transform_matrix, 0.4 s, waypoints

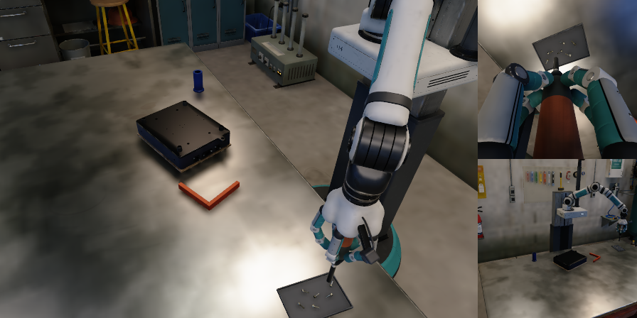R 516 454 210, 0 -1 -100, 16 -99 1, 30, tips 0 -22 145, 20 -6 146, 13 18 146, -15 20 146, -23 -7 146. Base. Camera 874 729 773, -34 -68 -65, -90 43 2
matrix: 0.987 0.158 0.005 0.516 0.158 -0.987 -0.008 0.454 0.003 0.009 -1.000 0.210; gripper: 0.030; thumb: 0.000 -0.022 0.145; index: 0.020 -0.006 0.146; middle: 0.013 0.018 0.146; ring: -0.015 0.020 0.146; little: -0.023 -0.007 0.146
base: 0.000 0.000 0.000

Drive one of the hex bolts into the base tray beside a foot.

matrix: 0.975 -0.224 0.000 0.486 -0.224 -0.974 -0.011 0.450 0.002 0.011 -1.000 0.154; gripper: 0.016; thumb: 0.000 -0.005 0.136; index: -0.012 0.002 0.123; middle: -0.003 0.000 0.133; ring: -0.001 -0.009 0.126; little: 0.011 0.007 0.120
base: 0.000 0.000 0.001
